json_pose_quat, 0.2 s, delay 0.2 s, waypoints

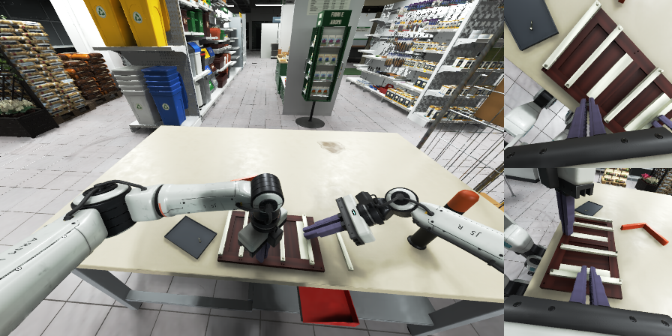R 466 -152 38, 2 75 -66, 100 -2 1, 7. L 389 -6 31, -1 0 -100, 77 -64 0, 6. Base. Head 4 38. Camera 155 7 534, 79 6 -61, 7 -100 0
{"right": {"position": [0.466, -0.152, 0.038], "rotation": [0.285, -0.651, -0.638, -0.298], "gripper": 0.007}, "left": {"position": [0.389, -0.006, 0.031], "rotation": [0.001, -0.906, -0.423, 0.003], "gripper": 0.006}, "base": [0.000, 0.000, 0.000], "head": [0.071, 0.662]}

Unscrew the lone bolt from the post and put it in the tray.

{"right": {"position": [0.465, -0.153, 0.031], "rotation": [0.282, -0.656, -0.638, -0.288], "gripper": 0.009}, "left": {"rotation": [0.000, -0.907, -0.421, 0.004], "gripper": 0.000}, "head": [0.069, 0.662]}
